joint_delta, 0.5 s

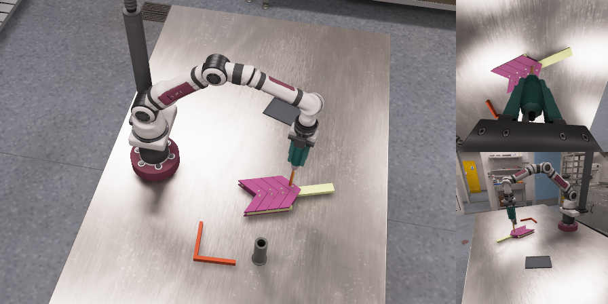R joints 1 42 70 -30 84 78, 483 -25 176, -5 -9 -100, 98 -20 -3, 30. Camera 445 -1022 1514, -11 59 -80, 98 19 1

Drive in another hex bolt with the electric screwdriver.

R533493511566463462470
